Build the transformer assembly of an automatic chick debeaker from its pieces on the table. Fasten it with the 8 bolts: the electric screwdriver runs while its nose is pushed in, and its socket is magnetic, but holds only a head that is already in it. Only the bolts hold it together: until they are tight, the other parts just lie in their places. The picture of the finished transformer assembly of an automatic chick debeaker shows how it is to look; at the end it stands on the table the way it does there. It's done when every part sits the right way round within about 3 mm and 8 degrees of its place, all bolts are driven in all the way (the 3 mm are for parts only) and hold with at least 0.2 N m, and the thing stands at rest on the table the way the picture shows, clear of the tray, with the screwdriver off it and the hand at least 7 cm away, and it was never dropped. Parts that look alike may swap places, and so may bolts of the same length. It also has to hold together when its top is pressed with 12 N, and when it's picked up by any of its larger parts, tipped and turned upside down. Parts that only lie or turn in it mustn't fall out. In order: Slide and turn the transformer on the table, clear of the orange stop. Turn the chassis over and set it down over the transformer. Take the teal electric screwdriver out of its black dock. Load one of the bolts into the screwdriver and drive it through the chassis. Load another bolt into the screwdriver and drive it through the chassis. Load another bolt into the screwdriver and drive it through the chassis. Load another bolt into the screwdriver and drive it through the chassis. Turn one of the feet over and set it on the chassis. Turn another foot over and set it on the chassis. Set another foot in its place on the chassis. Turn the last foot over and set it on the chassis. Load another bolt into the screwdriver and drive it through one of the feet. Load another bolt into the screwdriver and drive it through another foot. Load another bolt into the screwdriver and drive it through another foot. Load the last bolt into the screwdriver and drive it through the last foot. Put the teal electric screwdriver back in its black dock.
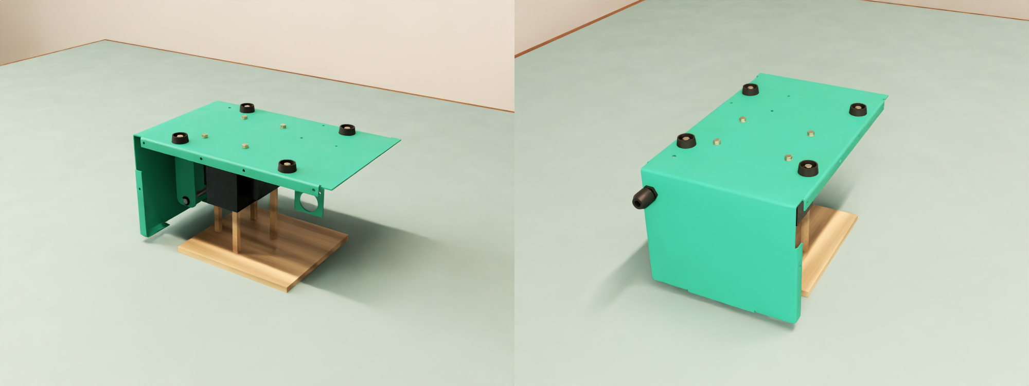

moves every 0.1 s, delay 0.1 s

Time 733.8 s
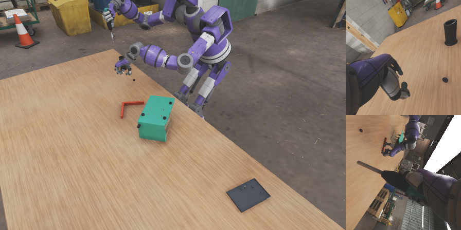C540 R382623630421534449554500416000t564596579i521535581m505531573r489524554e447652710 L422688566497600500599503485013t517473607i517433608m506457574r490460566e517655538

L515521527500489500500
L514522527500489499500
L513520523500490500500
L511516518500491500500e502512509
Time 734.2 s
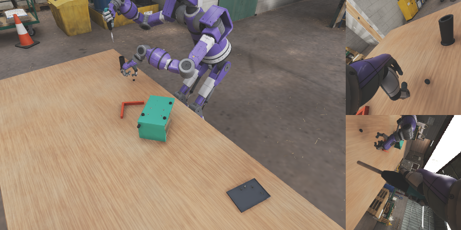C540 R382623630421534449554500416000t564596579i521535581m505531573r489524554e447652710 L428698577497600500600503503013t517473607i517433608m506457574r490460566e519664543

L507509511
hold
hold
hold
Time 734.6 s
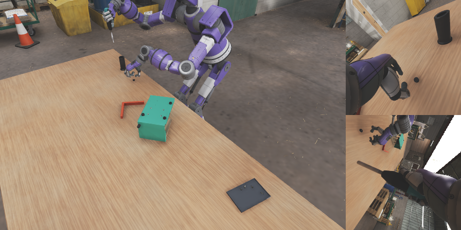C540 R382623630421534449554500416000t564596579i521535581m505531573r489524554e447652710 L432702582497600500599503511013t517473607i517433608m506457574r490460566e520668545

hold
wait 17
L500502502496500499500
L499504505487500498500
L498505508480500498500
